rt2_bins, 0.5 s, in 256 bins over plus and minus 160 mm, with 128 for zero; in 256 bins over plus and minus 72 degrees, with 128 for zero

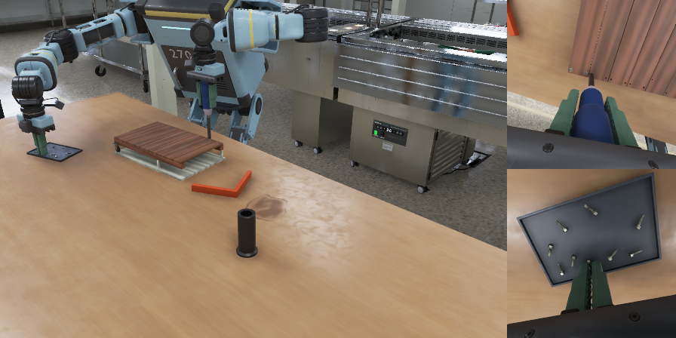R 646 -249 20, 0 0 -100, 7 100 0, 4. L 428 241 181, 0 1 -100, -22 -98 0, 34. Base. Camera 1590 935 619, -81 -38 -44, -42 91 0

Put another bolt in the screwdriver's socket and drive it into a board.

0 126 129 128 128 128 128 234 128 128 126 128 128 128 208 128 128 128
